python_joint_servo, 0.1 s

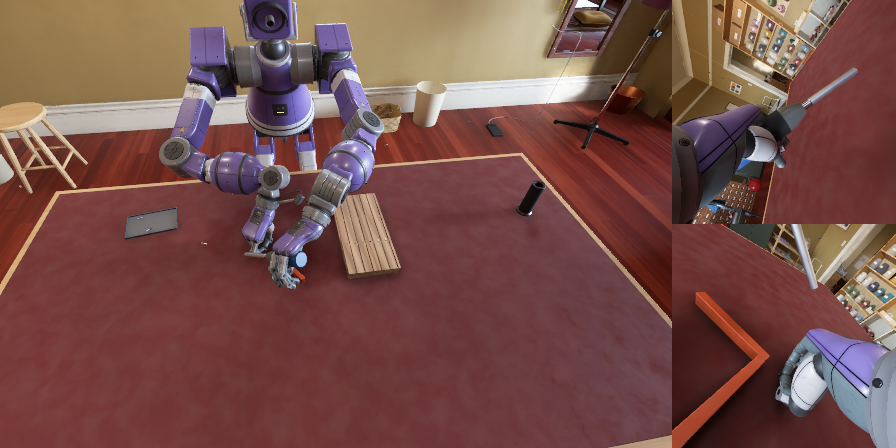R joints 94 23 -78 97 27 -105 105, 559 -88 -4, 0 -1 -100, 76 -66 1, 0, tips 18 41 105, 19 54 106, 7 45 63, -10 43 56. L joints 108 11 -62 48 75 -40 -46, 774 -6 140, 51 -3 -86, -39 88 -26, 0, tips 19 -67 114, 22 -74 125, 5 -43 121, -13 -61 121. Torso joints 328. Base. Camera 1218 14 789, -67 12 -73, 15 99 2
right.servo_j([1.632, 0.407, -1.356, 1.684, 0.478, -1.830, 1.833])
right.gripper.move(0.000)
right.move_thumb(0.018, 0.041, 0.105)
right.move_index(0.019, 0.054, 0.106)
right.move_middle(0.007, 0.045, 0.063)
right.move_ring(-0.010, 0.043, 0.056)
left.servo_j([1.882, 0.194, -1.083, 0.837, 1.310, -0.706, -0.802])
left.gripper.move(0.000)
left.move_thumb(0.019, -0.067, 0.114)
left.move_index(0.022, -0.074, 0.125)
left.move_middle(0.005, -0.043, 0.121)
left.move_ring(-0.013, -0.061, 0.121)
torso.move(0.328)
base.move(0.000, 0.000, 0.000)

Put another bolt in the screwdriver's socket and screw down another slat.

right.servo_j([1.662, 0.412, -1.366, 1.703, 0.509, -1.846, 1.843])
right.move_thumb(0.018, 0.045, 0.104)
right.move_index(0.019, 0.051, 0.105)
left.servo_j([1.884, 0.195, -1.083, 0.840, 1.311, -0.711, -0.798])
left.move_thumb(0.022, -0.092, 0.095)
left.move_index(0.022, -0.065, 0.124)
left.move_middle(0.005, -0.036, 0.118)
